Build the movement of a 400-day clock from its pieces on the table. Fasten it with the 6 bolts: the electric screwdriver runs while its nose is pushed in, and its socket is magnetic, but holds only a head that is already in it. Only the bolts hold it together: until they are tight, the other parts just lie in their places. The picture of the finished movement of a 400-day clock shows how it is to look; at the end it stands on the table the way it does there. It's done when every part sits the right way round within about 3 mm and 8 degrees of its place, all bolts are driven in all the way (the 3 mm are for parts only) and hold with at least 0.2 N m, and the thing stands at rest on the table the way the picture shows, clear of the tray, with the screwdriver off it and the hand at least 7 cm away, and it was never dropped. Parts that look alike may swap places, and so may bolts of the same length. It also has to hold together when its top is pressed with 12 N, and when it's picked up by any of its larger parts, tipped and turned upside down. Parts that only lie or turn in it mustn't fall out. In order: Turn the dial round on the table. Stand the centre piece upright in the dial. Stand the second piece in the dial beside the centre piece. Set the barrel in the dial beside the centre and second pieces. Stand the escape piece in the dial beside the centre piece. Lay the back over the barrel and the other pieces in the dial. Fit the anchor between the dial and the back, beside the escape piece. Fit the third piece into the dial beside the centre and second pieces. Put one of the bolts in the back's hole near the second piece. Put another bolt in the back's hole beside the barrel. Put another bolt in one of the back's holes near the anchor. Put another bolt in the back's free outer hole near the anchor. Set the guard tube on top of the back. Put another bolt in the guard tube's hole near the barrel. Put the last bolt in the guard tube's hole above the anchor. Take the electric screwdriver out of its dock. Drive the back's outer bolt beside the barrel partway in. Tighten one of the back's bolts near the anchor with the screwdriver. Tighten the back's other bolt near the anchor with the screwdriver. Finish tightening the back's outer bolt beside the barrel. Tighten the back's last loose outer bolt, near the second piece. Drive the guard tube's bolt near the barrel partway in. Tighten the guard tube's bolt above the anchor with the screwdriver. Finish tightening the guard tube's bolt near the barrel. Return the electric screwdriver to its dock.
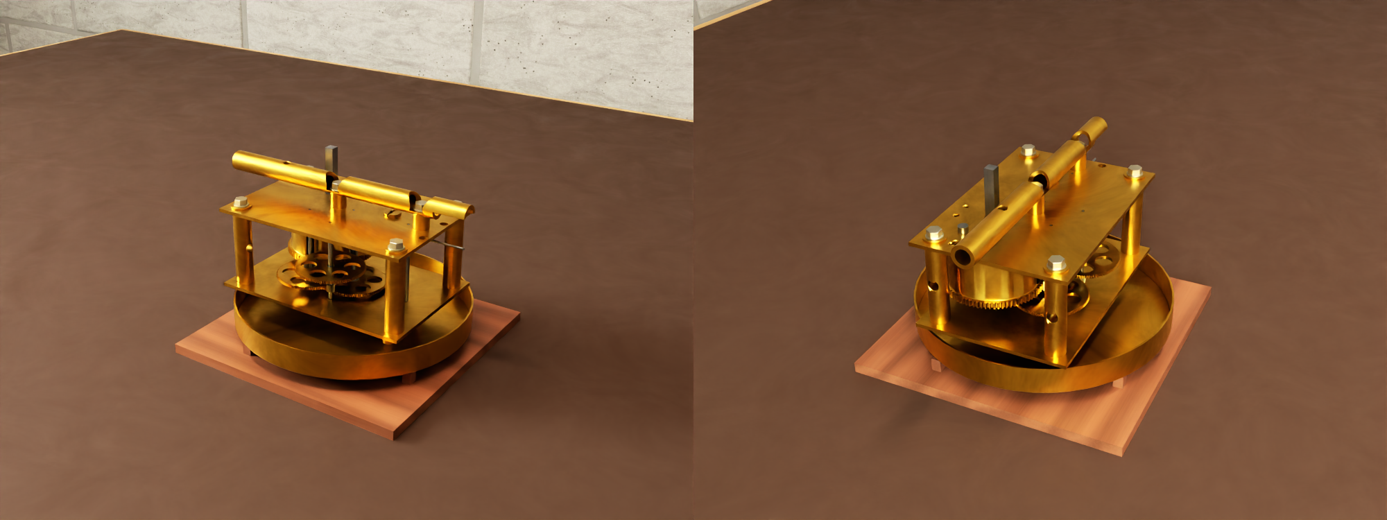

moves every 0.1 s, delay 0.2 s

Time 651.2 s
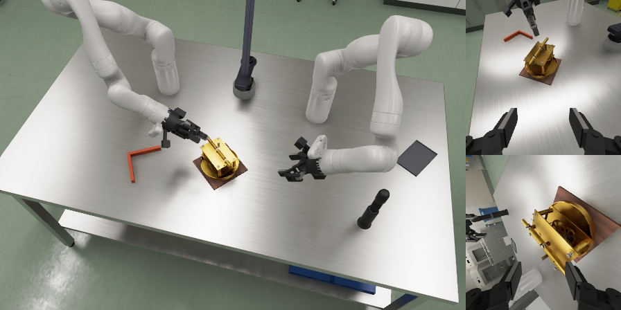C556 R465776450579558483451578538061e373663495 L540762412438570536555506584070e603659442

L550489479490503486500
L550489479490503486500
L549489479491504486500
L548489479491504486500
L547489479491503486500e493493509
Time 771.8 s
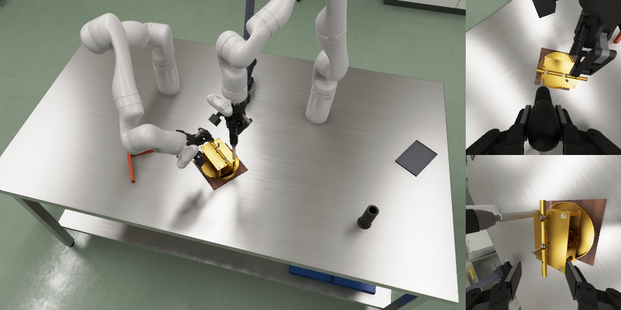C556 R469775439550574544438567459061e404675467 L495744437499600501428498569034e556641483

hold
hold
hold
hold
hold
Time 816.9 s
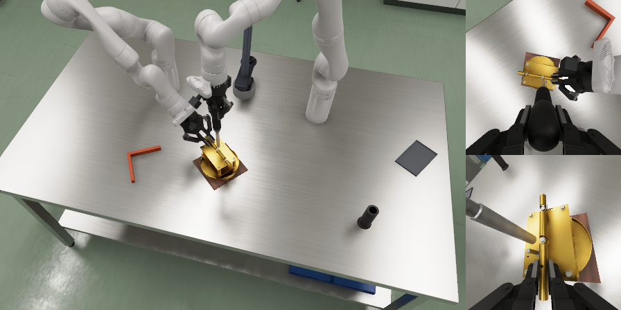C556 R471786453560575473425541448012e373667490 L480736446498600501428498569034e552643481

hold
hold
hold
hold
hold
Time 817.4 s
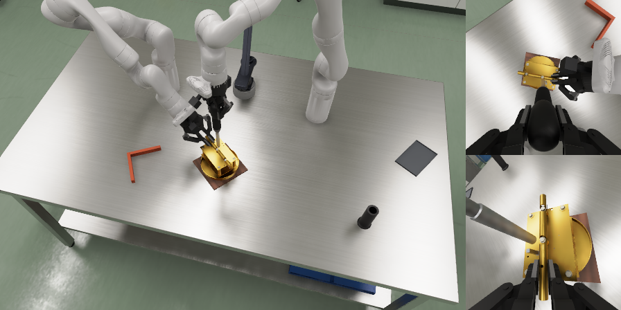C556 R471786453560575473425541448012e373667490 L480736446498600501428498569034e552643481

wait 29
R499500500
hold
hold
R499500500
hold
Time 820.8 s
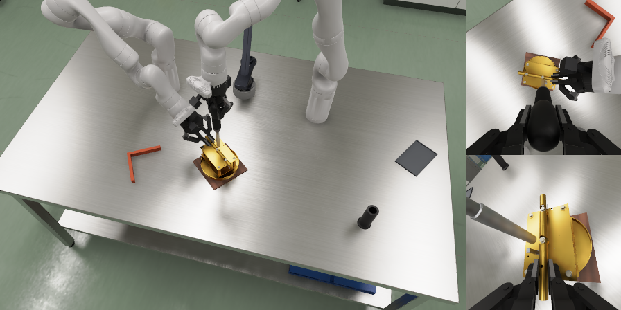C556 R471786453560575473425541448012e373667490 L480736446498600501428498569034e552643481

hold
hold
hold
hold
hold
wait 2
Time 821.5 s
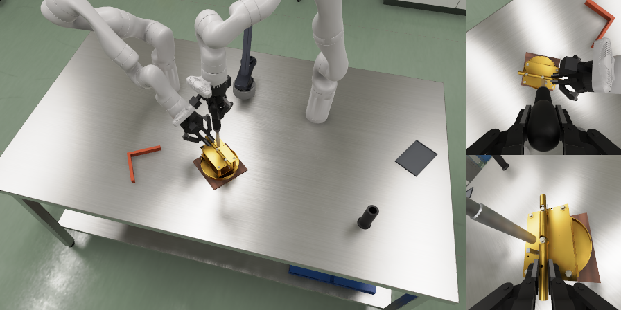C556 R471786453560575473425541448012e373667490 L480736446498600501428498569034e552643481

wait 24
R499500500500500500500
R500500500500499500500
hold
hold
hold
hold
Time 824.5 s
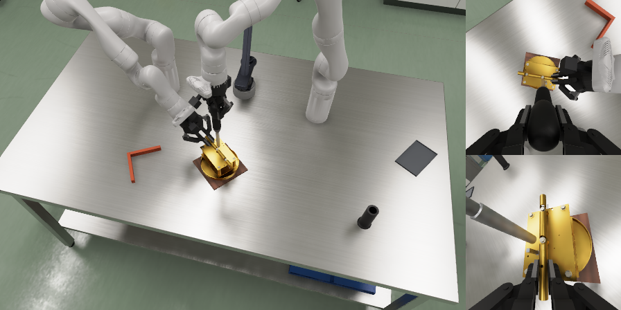C556 R471786453561575473426541447012e373667490 L480736446498600501428498569034e552643481

hold
hold
hold
hold
hold
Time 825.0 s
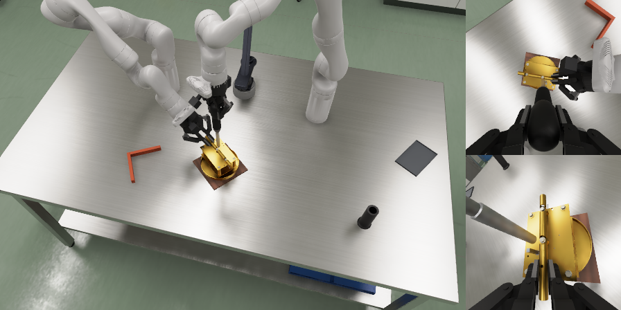C556 R471786453560575473426541447012e373667490 L480736446498600501428498569034e552643481

hold
hold
hold
hold
hold
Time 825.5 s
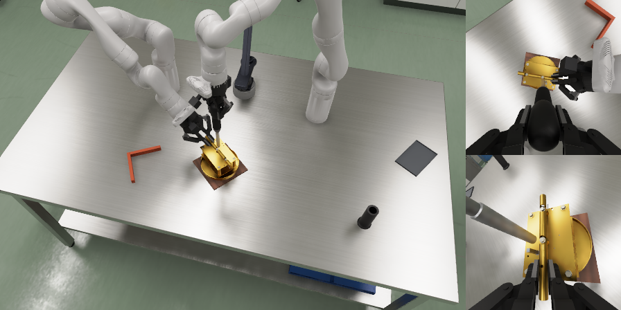C556 R471786453560575473426541447012e373667490 L480736446498600501428498569034e552643481

hold
hold
hold
hold
hold
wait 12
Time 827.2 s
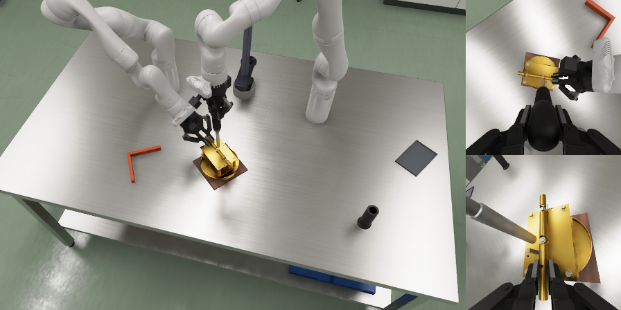C556 R471786453560575473426541447012e373667490 L480736446498600501428498569034e552643481

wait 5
R501500501
hold
R500500500
hold
hold
hold
hold
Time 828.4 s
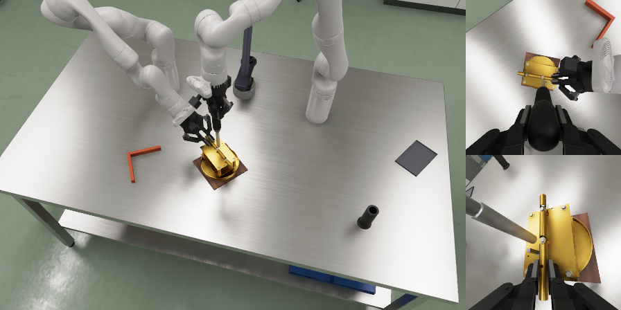C556 R472786453561575473426541447012e373667490 L480736446498600501428498569034e552643481

Re504497501
hold
hold
hold
hold
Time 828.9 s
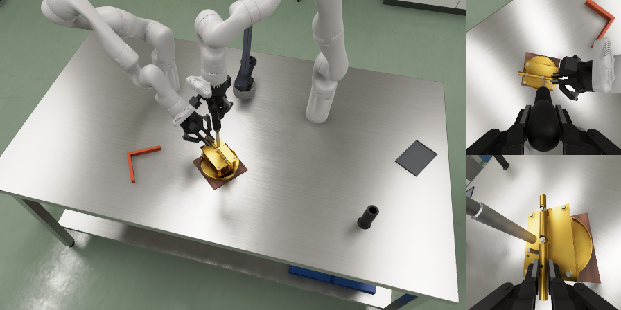C556 R471786453561575473426541447012e373667490 L480736446498600501428498569034e552643481

hold
hold
hold
hold
hold
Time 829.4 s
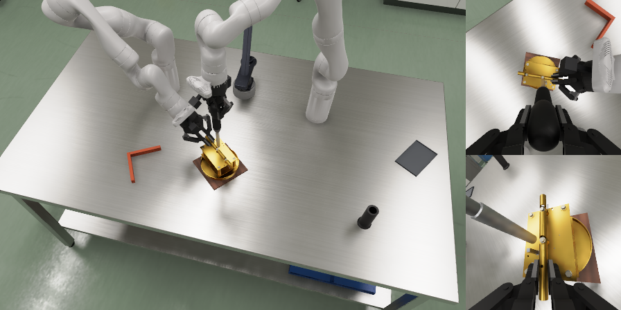C556 R471786453560575473426541447012e374666490 L480736446498600501428498569034e552643481

hold
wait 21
R500500500500501500500
hold
hold
hold
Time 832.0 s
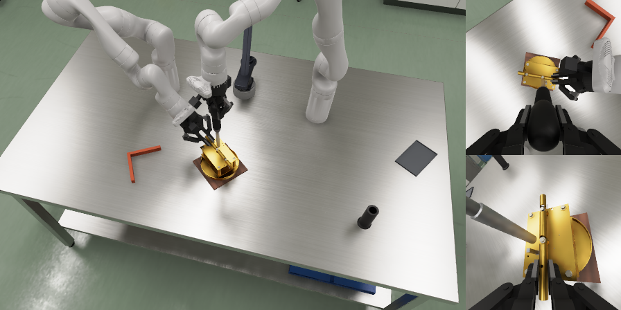C556 R471786453560575473425541448012e374666490 L480736446498600501428498569034e552643481

hold
hold
hold
hold
hold
hold
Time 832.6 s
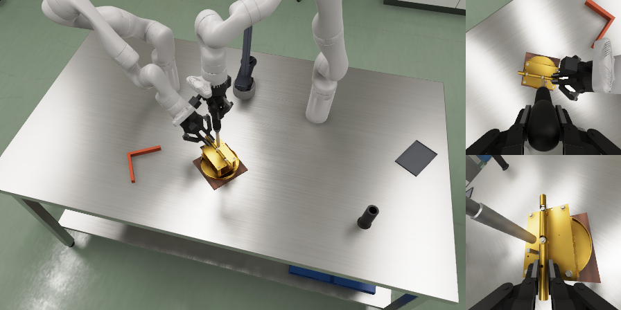C556 R471786453560575473425541448012e374666490 L480736446498600501428498569034e552643481

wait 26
R500500500500500501500
R501499500501500502500
R501499500501500502500
hold
hold
hold
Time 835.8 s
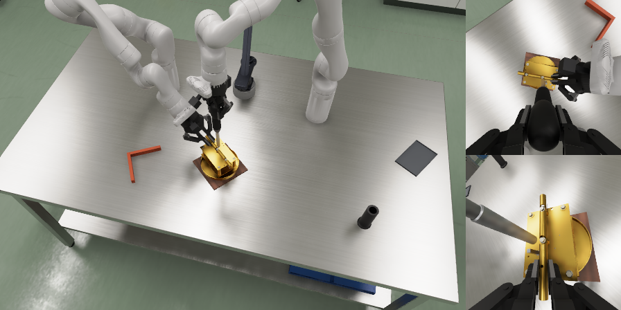C556 R472786453559577473424540448012e377664491 L480736446499600501428498569034e552643481

hold
hold
hold
hold
hold
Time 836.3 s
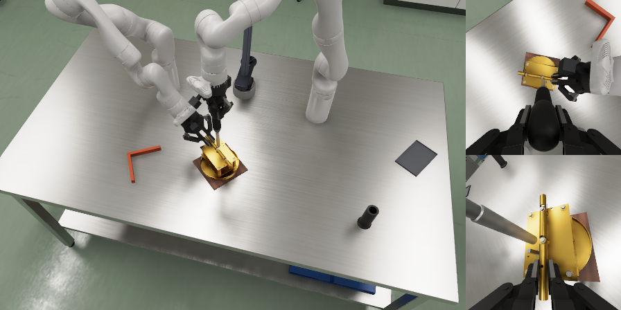C556 R472786453559577473424540448012e377664491 L480736446498600501428498569034e552643481

hold
hold
hold
hold
hold
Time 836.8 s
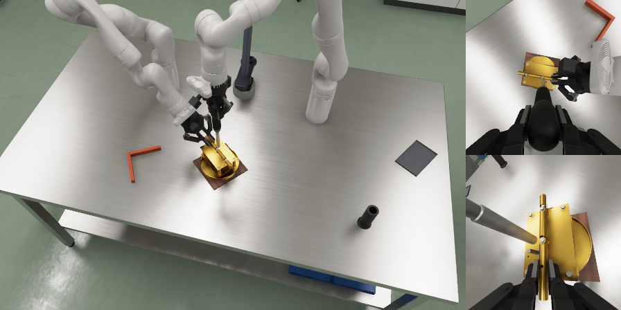C556 R472786453559577473424540448012e377664491 L480736446498600501428498569034e552643481

hold
hold
hold
hold
hold
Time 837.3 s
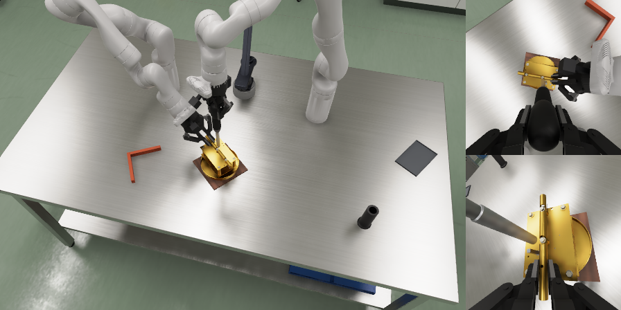C556 R472786453559577473424540448012e377664491 L480736446498600501428498569034e552643481

hold
R500500500501500500500
hold
hold
hold
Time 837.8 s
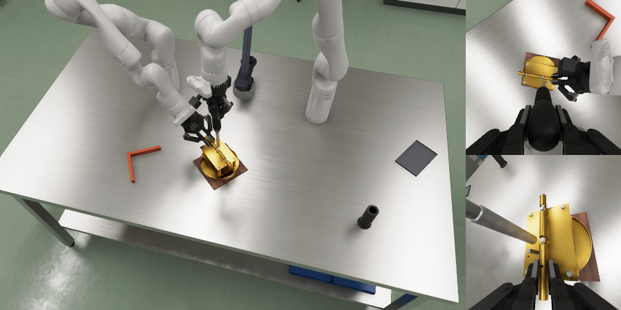C556 R472785453559577474424541449012e377664491 L480736446498600501428498569034e552643481

hold
hold
hold
hold
hold
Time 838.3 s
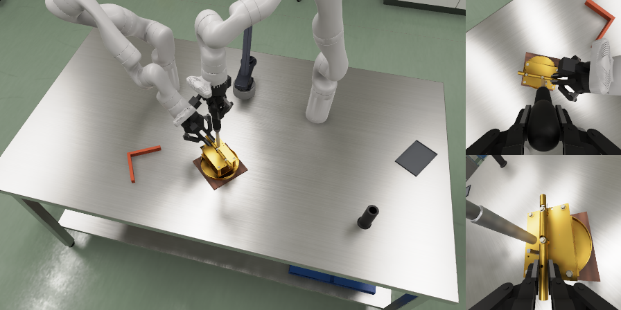C556 R472785453559577474424540449012e378664491 L480736446498600501428498569034e552643481

hold
hold
hold
hold
hold
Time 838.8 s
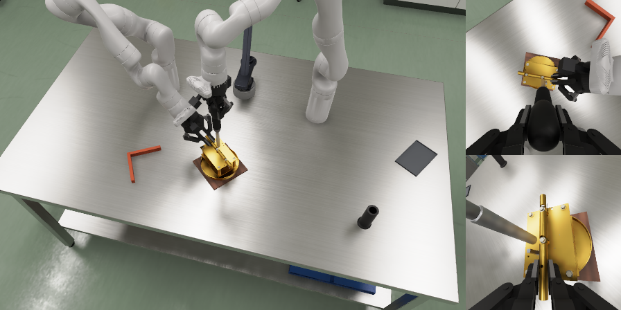C556 R472785453559577474424540449012e377664491 L480736446498600501428498569034e552643481

hold
hold
hold
hold
hold
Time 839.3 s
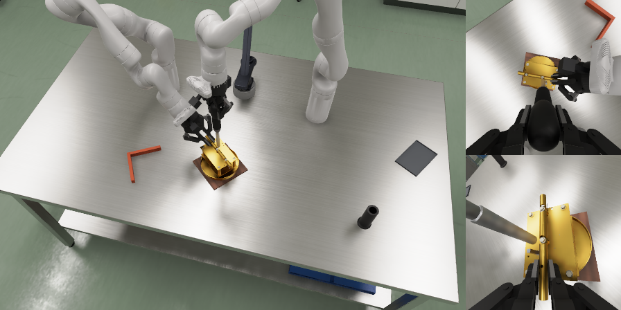C556 R472785453559577474424540449012e377664491 L480736446498600501428498569034e552643481

hold
hold
hold
hold
hold
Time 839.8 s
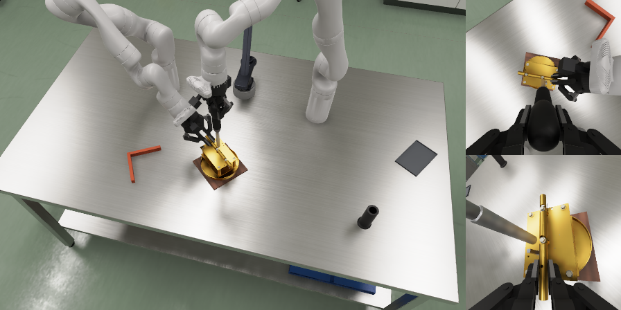C556 R472785453559577474424540449012e377664491 L480736446498600501428498569034e552643481

hold
hold
hold
hold
hold
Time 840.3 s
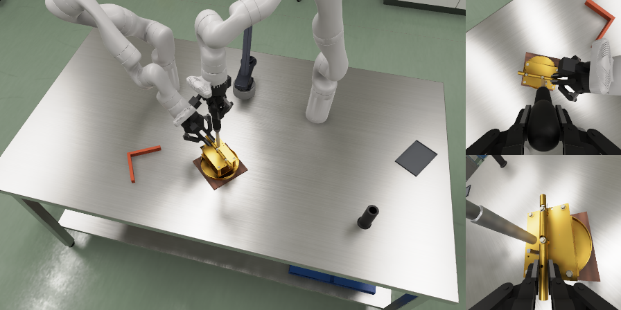C556 R472785453559577474424540449012e377664491 L480736446498600501428498569034e552643481

hold
hold
hold
hold
hold
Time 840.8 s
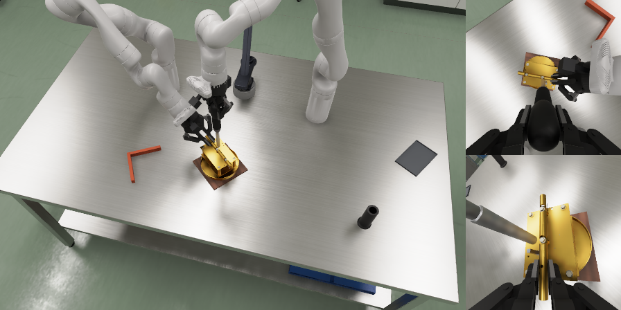C556 R472785453559577474424540449012e377664491 L480736446498600501428498569034e552643481

hold
hold
hold
hold
hold
